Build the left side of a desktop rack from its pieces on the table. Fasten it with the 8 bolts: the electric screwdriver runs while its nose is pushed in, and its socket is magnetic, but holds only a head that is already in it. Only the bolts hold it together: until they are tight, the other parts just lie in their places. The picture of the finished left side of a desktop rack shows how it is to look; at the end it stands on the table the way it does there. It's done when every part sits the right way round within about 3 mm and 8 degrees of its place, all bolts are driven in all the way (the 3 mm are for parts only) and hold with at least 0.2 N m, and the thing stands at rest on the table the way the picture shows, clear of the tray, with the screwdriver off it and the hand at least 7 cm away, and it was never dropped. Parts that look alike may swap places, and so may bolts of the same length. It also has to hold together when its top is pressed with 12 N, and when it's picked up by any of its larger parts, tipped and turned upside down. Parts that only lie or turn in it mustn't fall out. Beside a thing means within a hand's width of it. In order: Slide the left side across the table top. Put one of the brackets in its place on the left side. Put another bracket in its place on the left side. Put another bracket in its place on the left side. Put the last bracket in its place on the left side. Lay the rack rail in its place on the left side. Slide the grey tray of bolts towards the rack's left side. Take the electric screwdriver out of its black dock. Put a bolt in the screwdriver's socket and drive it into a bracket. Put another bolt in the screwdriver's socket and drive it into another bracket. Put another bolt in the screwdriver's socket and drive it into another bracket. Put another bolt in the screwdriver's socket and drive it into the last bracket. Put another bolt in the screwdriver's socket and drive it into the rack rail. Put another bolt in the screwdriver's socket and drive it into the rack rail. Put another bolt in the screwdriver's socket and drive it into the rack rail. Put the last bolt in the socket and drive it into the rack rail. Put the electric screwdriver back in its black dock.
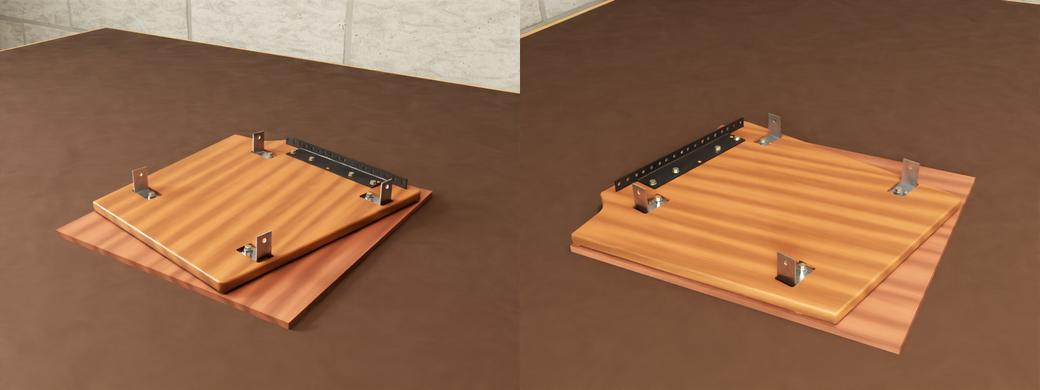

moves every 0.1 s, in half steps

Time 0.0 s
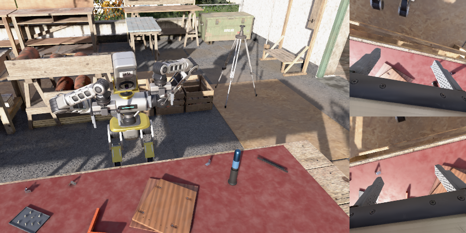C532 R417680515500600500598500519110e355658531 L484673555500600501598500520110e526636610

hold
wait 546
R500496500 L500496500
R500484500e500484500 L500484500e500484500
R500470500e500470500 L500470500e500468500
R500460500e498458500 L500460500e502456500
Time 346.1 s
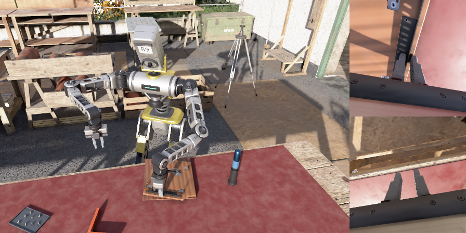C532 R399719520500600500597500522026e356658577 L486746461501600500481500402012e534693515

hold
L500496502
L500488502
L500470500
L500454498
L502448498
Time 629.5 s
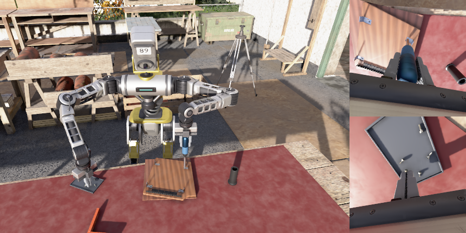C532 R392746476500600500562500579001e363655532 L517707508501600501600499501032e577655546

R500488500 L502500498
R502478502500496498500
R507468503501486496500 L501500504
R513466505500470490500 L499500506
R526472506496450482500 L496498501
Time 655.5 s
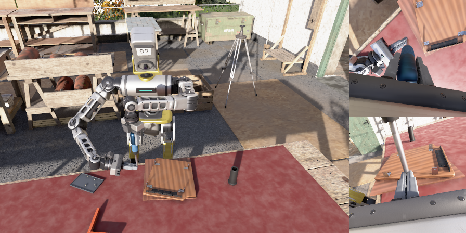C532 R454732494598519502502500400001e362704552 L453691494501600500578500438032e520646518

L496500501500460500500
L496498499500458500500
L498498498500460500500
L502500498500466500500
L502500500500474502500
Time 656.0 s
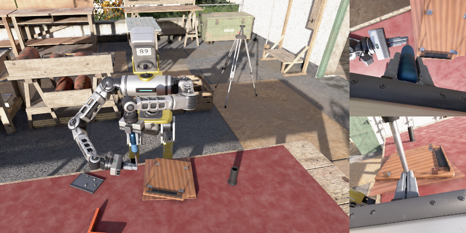C532 R454732494598519502502500400001e362704552 L453691494502600501594499467032e519645518

L502500500498486500500
hold
hold
L502500500500500500500
hold
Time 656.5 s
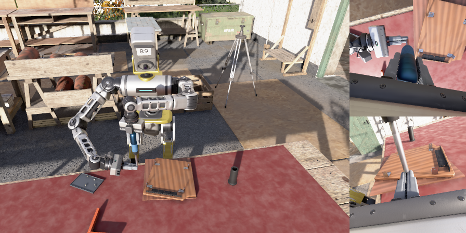C532 R454732494598519502502500400001e362704552 L453691494501600501597499476032e520645518

L500498500
hold
hold
L500500500
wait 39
R500500500500500500514
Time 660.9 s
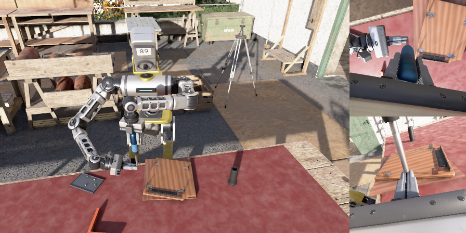C532 R454732494598519502502500400001e362704552 L453691494501600501597499476032e520645518

R500500500500500500512
hold
hold
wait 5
L500494500
L500492500
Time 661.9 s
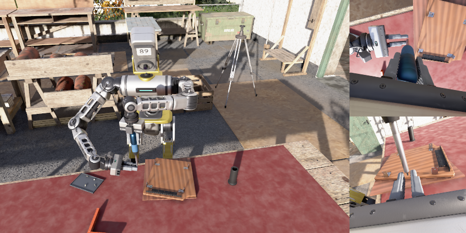C532 R454732494598519502502500400013e362704552 L453691494501600501597499476032e520645518

L500488500
R498500500 L502486502
R492500500 L508488506500498500500
R484500500 L518492514500494500500
R469500497493498506500 L539502528500490500500
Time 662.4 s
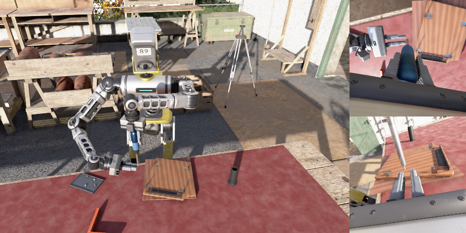C532 R452732494598519502502500400013e361703552 L455689495501600500598499478032e522644519

R451500493485496516503 L559510544500484500500e572498508
R432502489472490529500 L572518554500480500500
R421506485460482542494 L574522555502480500500
R413510477450474552500 L571524552502480500500
R407512472446468559500 L564526547502482500500
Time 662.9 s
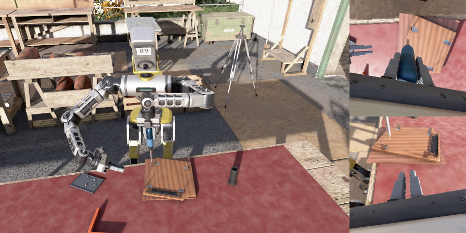C532 R433733490587549503519473406010e354692551 L473694508501600500600499495032e543645523

R404512473446460561500 L547532535500488500500
R402512475451454562500 L527536521500492500500
R400512473459448563500 L510532508
R400510473465444563500 L503524503
R400512473471442562500
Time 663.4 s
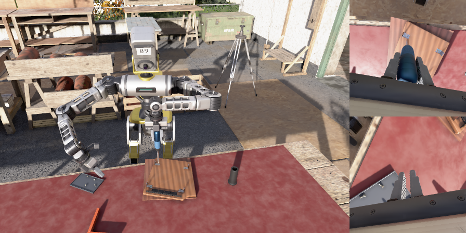C532 R409736483549587503569463438010e352680546 L480702514501600500600499501032e551650525

R404516475479442560500e510468473 L500500500
R419520477487448552500 Le498492500
R436524480493458541500
R460528488496472526500
R479532497497486515500
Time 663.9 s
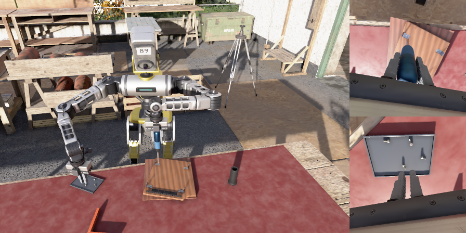C532 R386742477503600500599498484010e355675541 L480703514501600500600499501032e551649525

R491526498
R498518500
R500510502500500500500
hold
R502500500
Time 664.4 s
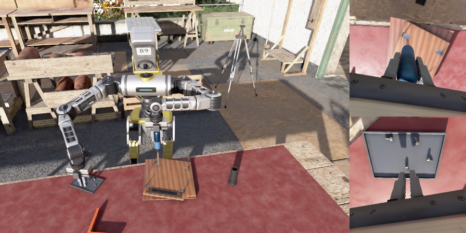C532 R385746477500600500599500486010e356676541 L480703514501600500600499501032e551649525

hold
hold
hold
hold
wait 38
R500502500500502500500 L500500500
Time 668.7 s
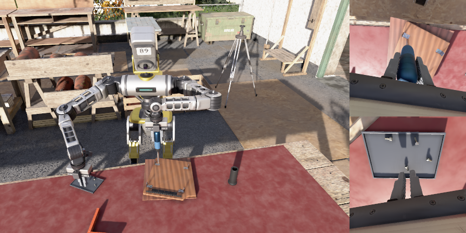C532 R385746477500600500599500486010e356676541 L480703514501600500600499501032e551649525

R500508500500506500500 L500502502
R500514500500510500500 L499506506
R500518500500510500500 L500510508
R500516500 L500510508
R500512500500502500500 L499508506
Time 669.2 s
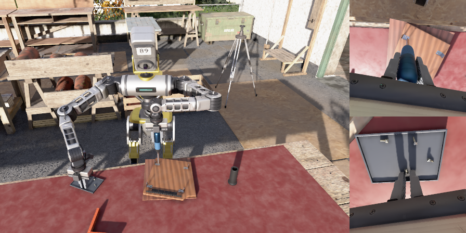C532 R385750476500600500598500479010e356678541 L480705515501600500600499501032e551650525

R500508500 L498504502
L500502498
R500502500500500500489 L502502498
L503502503
L499502506
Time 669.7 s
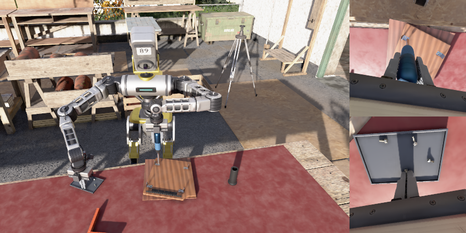C532 R385750476500600500598500479001e357678540 L480706515501600500600499501032e551651525

L494502499
L495502495
L503502497
L509498502500500500500
L499498506
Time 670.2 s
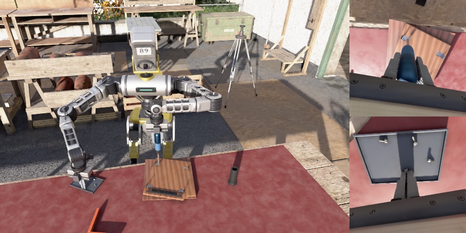C532 R385750476500600500598500479001e357678540 L480707515500600500600500501032e551651525

R500498500 L495498503
R500490500 L497498497
R500480500 L503498495
R502476500 L506498501
R502482500 L503498505
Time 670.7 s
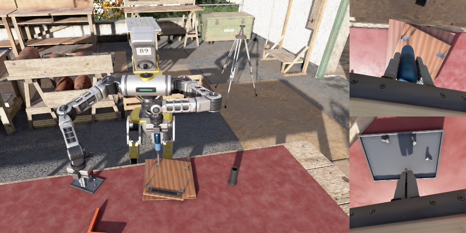C532 R386747476500600500598500479001e356677541 L480707515500600500600500501032e551651525

L498500502
L496500501502500498500
L498500498
hold
L500500500
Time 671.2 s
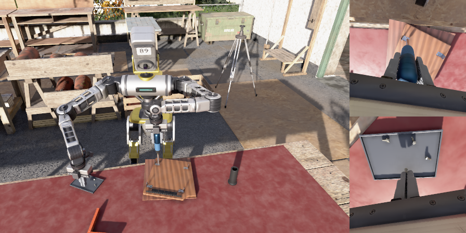C532 R386746476500600500598500479001e356677541 L480707515501600501600499501032e550652525

hold
hold
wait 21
R500492500 L502500498
R500484500 L501500494
R509474502501506496500 L500500500
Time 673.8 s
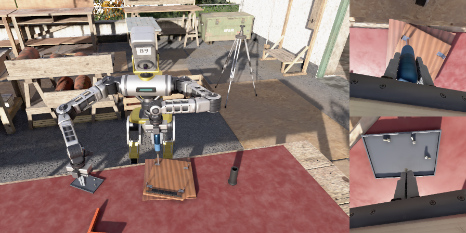C532 R386744476500600500598500478001e356676541 L480707515501600501600499501032e550652525

R522468505501512487500 L501498506
R542470513504524474500 L499498504
R562476519509538459500 L495498497
R581484523515550447500 L497500497
R596490523521558440500 L504500499
